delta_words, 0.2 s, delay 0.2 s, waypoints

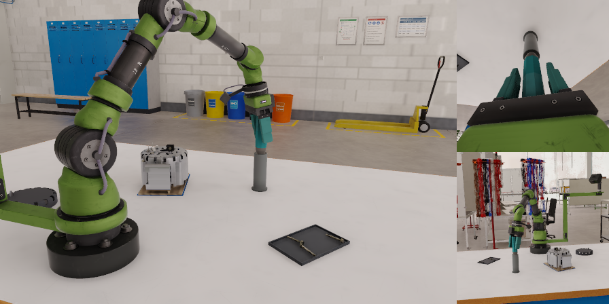R 103 219 991, 20 98 6, -27 0 96, 54. Camera 383, 0 26 97, 100 -1 0

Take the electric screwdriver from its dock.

R left 1 close 29
